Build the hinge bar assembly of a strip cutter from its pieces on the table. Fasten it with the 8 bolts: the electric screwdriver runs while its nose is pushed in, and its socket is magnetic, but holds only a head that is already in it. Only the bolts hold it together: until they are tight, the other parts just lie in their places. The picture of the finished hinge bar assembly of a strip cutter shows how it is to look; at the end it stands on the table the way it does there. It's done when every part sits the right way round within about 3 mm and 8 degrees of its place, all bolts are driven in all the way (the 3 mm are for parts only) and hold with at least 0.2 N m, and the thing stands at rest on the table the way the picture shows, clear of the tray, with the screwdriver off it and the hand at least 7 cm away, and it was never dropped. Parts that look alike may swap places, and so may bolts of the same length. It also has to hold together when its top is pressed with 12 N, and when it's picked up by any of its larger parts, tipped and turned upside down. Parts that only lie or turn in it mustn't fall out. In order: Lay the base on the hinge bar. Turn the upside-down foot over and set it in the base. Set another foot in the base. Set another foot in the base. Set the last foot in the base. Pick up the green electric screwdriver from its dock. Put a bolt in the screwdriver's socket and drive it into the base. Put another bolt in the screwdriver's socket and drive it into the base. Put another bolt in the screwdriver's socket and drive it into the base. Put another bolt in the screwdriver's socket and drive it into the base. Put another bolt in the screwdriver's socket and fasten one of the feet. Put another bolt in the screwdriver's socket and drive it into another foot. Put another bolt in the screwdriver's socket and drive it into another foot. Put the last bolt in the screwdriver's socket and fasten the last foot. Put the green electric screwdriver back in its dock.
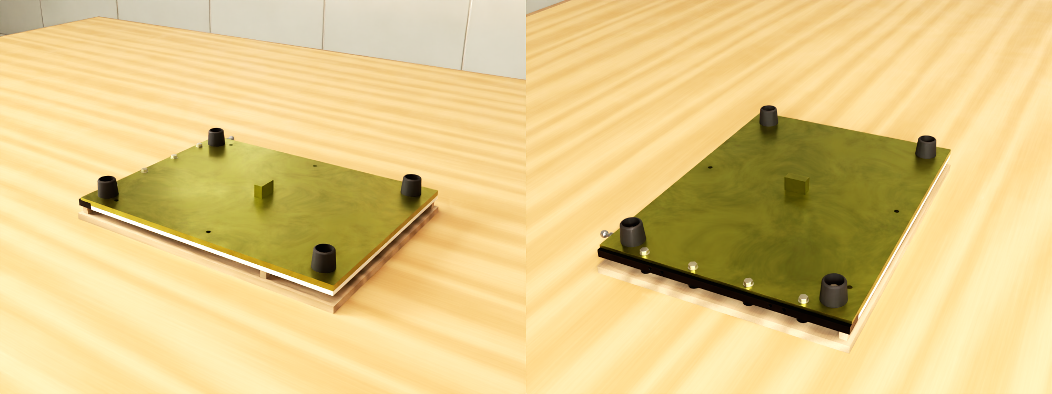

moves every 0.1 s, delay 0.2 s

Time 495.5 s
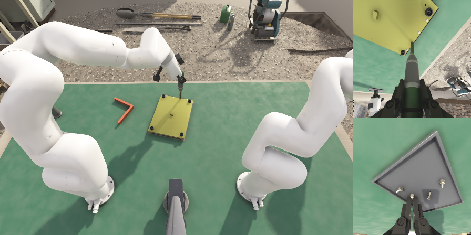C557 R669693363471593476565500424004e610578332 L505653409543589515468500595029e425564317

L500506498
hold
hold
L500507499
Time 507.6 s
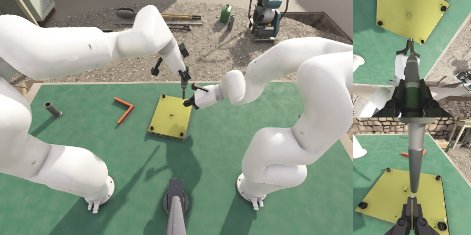C557 R511675385414551500500501600002e579563318 L509626386544589510480499598029e423558293

hold
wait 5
R500500500501500500500
hold
hold
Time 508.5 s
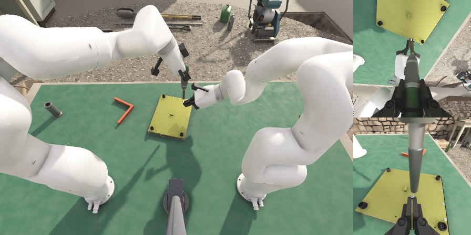C557 R512675385414551500500500600002e579563318 L509626386544589510480499598029e423558293

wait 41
R500498500
R500496500
R501493501
R501492501
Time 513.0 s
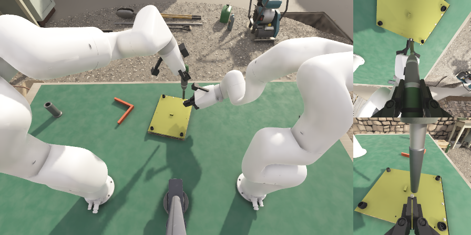C557 R512674385414551500500500600002e579563318 L509626386544589510480499598029e423558293

R501492502
R500494501
R500495501
R500496501
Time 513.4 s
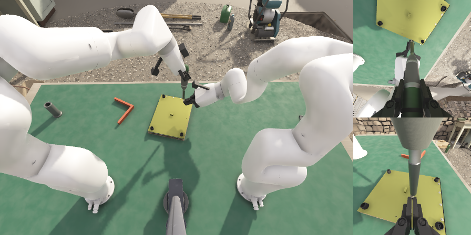C557 R512671386414552500500500600002e579562315 L509626386544589510480499598029e423558293

R500497500
R499497500
R499498500500501500500
R499499499500503500500
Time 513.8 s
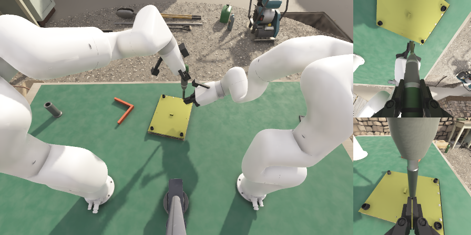C557 R512670386414552500501500600002e579561314 L509626386544589510480499598029e423558293

R500499499500506500500
R499499499500507500500
R499498499500508500500
R500499498500508500500
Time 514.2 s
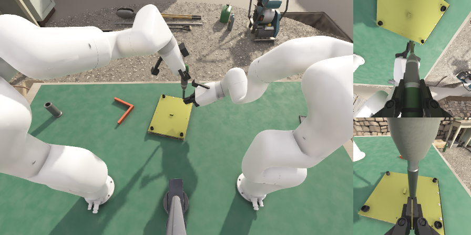C557 R512669385415552506507500600002e578561311 L509626386544589510480499598029e423558293

R500498499501509500500
R500499499500509501500
R499499500500508501500
R500499500500508500500 L500501499
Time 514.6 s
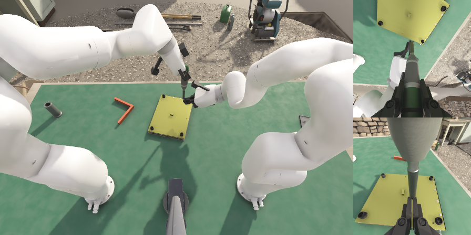C557 R511669385416552516519500598002e577559307 L509626386544589509480500598029e423558293

R500499499500507500500
R501500499500506500500
hold
hold
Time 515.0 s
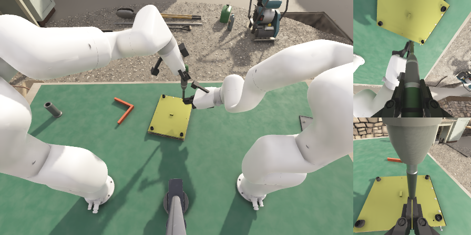C557 R511669385418552525530500595002e576559304 L509626386544589510480499598029e423558292

hold
hold
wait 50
R500500500500501500514
R500500500500501500504
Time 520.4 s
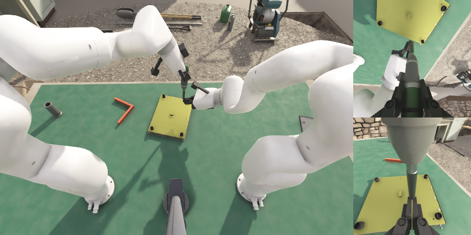C557 R511669385419552527531500595002e576559304 L509626386544589510480499598029e423558292

hold
hold
R501500499
R503501499
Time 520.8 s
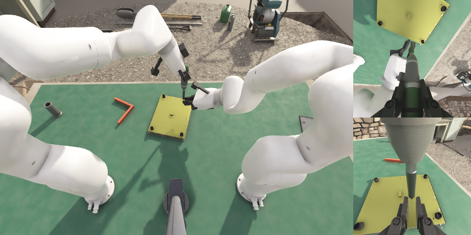C557 R511669385419552527532500595010e576559303 L509626386544589510480499598029e423558292

R508501498499501500500
R514499496496503501500
R520498494491506501500
R526497492485509501500
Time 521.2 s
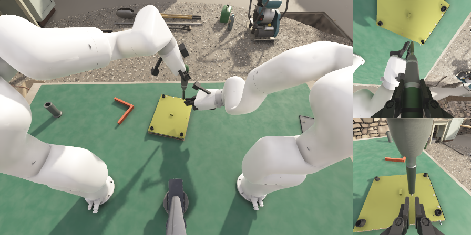C557 R515669383419552528534503594010e576558301 L509626386544589510480499598029e423558292

R529497491481512502503
R533497491477516502500
R535498490475518502500
R535499492475519502497
